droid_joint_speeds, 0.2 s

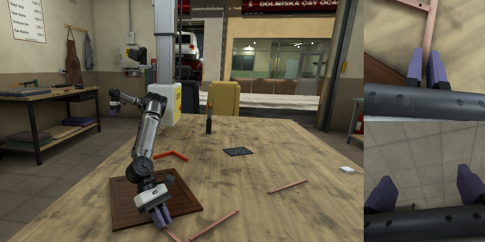R joints 64 38 -53 110 76 -115 62, 491 -197 841, 0 0 -100, 0 100 0, 94. L joints 54 116 -129 52 102 -39 -89, -217 930 783, -56 39 -73, 58 82 0, 12. Torso joints 146. Base. Camera -347 1447 1235, 15 -96 -25, -99 -16 2

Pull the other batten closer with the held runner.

[0.00, 0.00, 0.00, 0.00, 0.00, 0.00, 0.00, 0.00, -0.11, 0.02, 0.10, 0.02, 0.01, -0.09, 0.09, 0.91, 0.000, 0.000, 0.000, 0.00]
